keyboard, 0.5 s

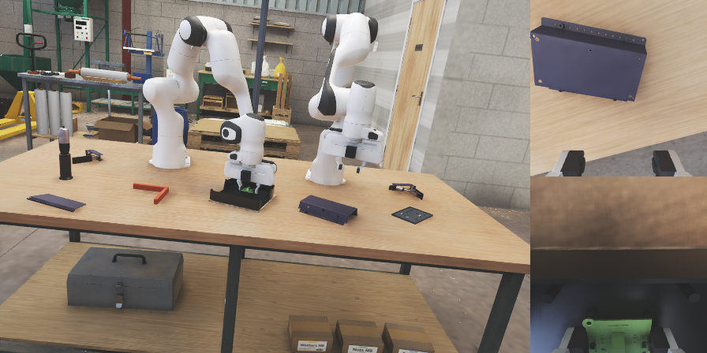R -12 499 1422, 1 100 -1, 94 -1 -34, 44. L 323 337 1276, 0 100 0, 94 0 -35, 52. Camera 527, 3 30 95, 99 -10 0

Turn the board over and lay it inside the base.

R> d1 f5 x10
